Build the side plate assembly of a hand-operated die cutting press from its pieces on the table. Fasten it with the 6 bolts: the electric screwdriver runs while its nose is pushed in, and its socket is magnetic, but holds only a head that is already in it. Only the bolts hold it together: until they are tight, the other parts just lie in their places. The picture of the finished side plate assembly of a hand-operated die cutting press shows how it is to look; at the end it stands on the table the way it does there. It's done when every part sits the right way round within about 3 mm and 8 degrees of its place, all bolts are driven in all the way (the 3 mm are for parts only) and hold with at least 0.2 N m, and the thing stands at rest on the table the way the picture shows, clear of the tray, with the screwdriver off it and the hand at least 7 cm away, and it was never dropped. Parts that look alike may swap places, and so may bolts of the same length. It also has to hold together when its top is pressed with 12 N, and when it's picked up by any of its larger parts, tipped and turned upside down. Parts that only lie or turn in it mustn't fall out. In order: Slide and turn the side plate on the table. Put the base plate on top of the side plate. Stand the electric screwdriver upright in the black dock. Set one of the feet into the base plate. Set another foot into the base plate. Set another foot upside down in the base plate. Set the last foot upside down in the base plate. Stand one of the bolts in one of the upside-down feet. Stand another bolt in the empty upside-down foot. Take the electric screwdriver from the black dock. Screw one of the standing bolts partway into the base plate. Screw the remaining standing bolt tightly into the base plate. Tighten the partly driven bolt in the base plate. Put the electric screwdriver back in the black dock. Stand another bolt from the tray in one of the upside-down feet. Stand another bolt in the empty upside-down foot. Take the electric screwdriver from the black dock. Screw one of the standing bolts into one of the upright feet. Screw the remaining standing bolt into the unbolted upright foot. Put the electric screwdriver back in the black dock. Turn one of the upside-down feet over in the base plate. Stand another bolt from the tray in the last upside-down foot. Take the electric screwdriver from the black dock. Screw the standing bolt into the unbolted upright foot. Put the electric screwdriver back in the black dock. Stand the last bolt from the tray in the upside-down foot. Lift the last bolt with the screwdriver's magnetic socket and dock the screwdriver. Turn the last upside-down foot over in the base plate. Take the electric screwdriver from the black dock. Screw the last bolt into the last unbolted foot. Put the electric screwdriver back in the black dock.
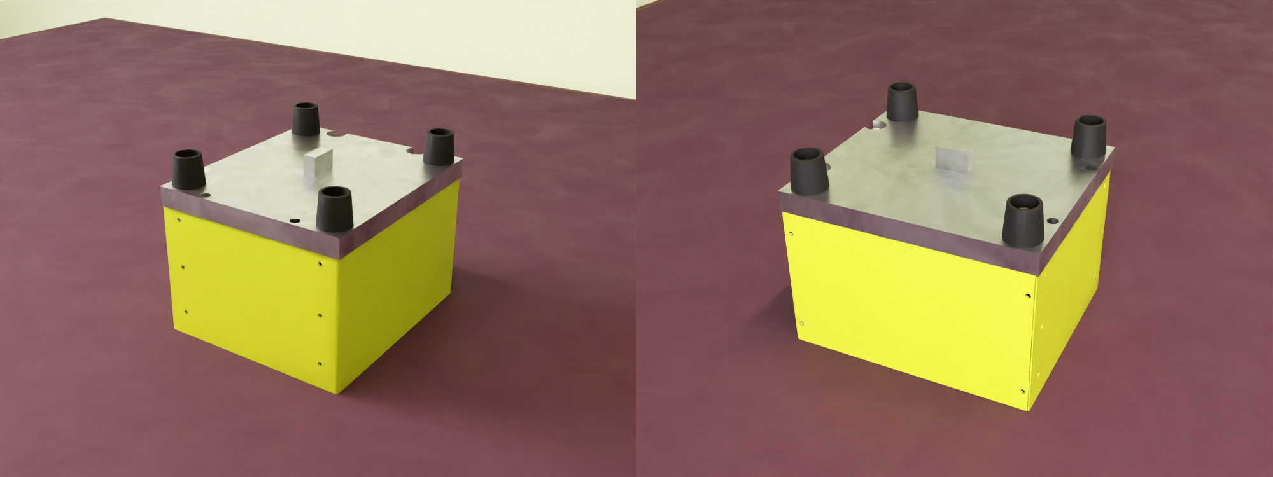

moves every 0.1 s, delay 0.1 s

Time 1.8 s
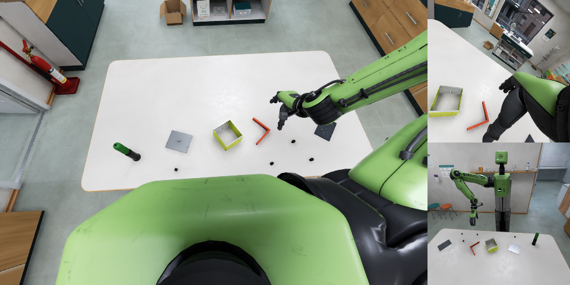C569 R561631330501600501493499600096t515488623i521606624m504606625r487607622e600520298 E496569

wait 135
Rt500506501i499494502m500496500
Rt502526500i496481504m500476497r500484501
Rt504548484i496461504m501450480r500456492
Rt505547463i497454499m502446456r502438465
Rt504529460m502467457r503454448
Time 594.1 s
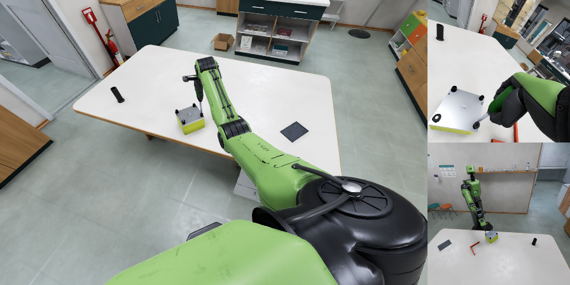C556 R483631411498600500477500597028t516524624i524566625m506567626r490543556e517599321 E478556

R501498499
hold
R500498500
R500498501
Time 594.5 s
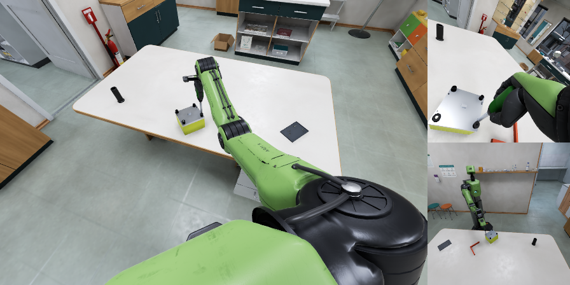C556 R483631411498600500477499597028t516524624i524567625m506567626r490543556e517600321 E478556

hold
R501498501
R500498500
hold
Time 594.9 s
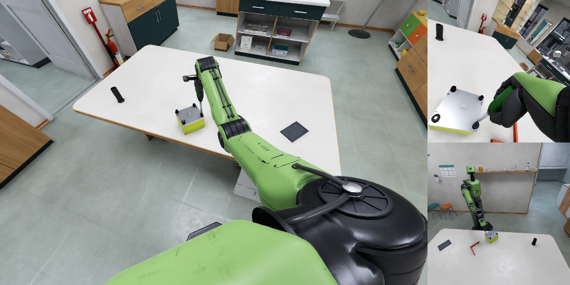C556 R483631411498600500477500597028t516524624i524567625m506567626r490543556e517599321 E478556

R499500499
R500501499
Rt502532488
R500499499
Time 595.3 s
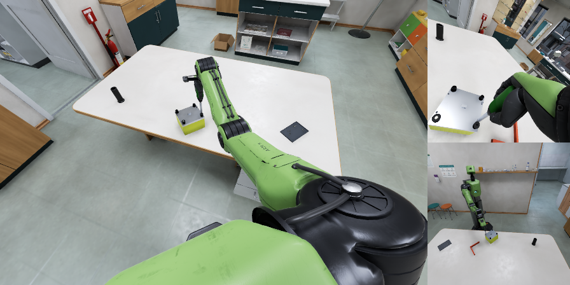C556 R483632411498600500477500597028t516524624i524567625m506567626r490543556e517599321 E478556

hold
hold
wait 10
R500499500t503531489
R500502499
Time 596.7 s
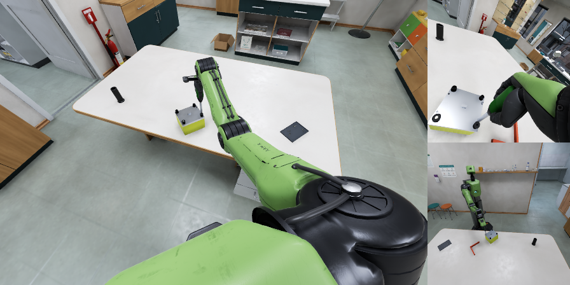C556 R483632411498600500477499597028t515524624i524566625m506567626r490543556e517599321 E478556

R500504499
R500503499
R500501500
R500502500
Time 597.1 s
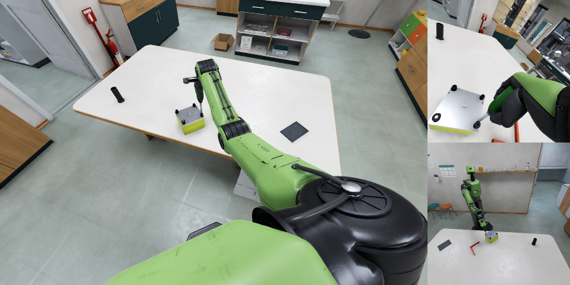C556 R483633411498600500477499597028t515524624i524566625m506567626r490543556e517600321 E478556

hold
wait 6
R500501499
R500499499
R500498500500499499500
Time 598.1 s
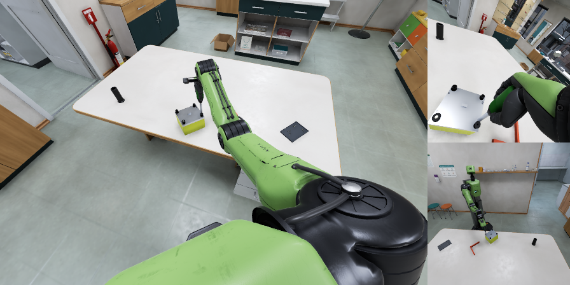C556 R483633411498600500477499597028t515524624i524566625m506567626r490543556e517600321 E478556

R500495500
R499492500
R499490501
R500489500
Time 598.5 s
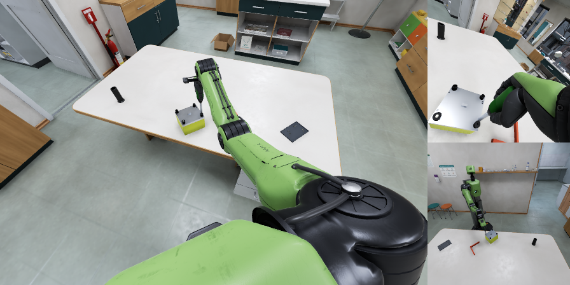C556 R483632411499600500476500597028t515524624i524566625m506567626r490543556e517599321 E478556

R500487500
R500484500500499499500
R500481500
R500482498
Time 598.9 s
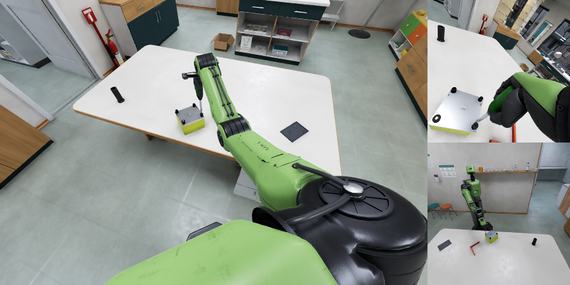C556 R483627411499600500475500597028t515524624i524566625m506567626r490543556e516598322 E478556

R500486498
R500491498
R500494499
hold
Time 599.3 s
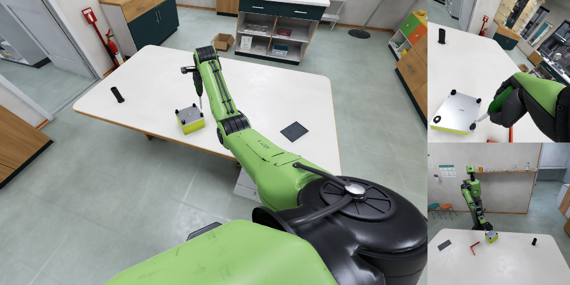C556 R483622411499600500475500597028t515524624i524566625m506567626r490543556e516596323 E478556

hold
hold
Rm500484493
hold
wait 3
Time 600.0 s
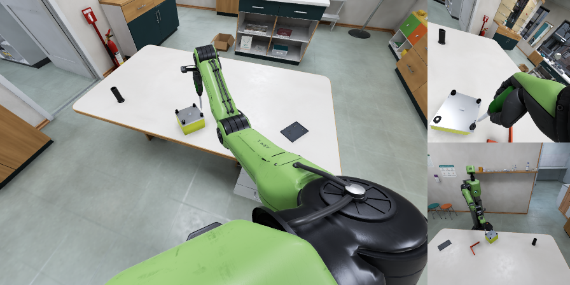C556 R483622411499600500475500597028t515524624i524566625m506567626r490543556e516596323 E478556

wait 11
Ri497483494
hold
hold
hold
hold
hold
hold
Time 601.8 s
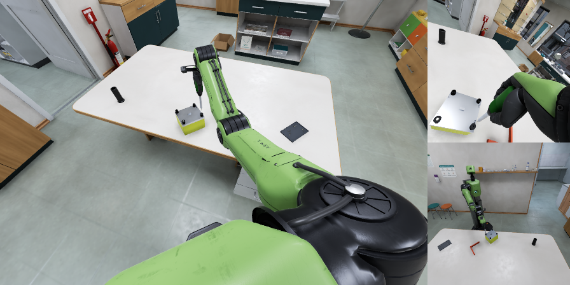C556 R483622411499600500475500597028t515524624i524566625m506567626r490543556e516596323 E478556

hold
hold
hold
hold
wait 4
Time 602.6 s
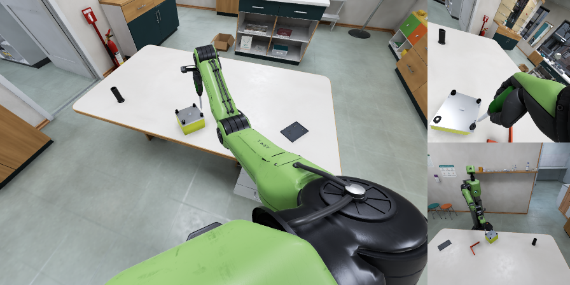C556 R483622411499600500475500597028t515524624i524566625m506567626r490543556e516596323 E478556

hold
hold
hold
R500500500501500501500
R500502500501501501500
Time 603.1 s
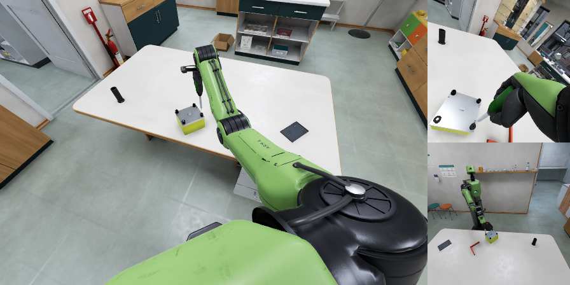C556 R483622411499600500475500597028t515524624i524566625m506567626r490543556e516596323 E478556

R499506500
R499509500
R499512500
R500512500
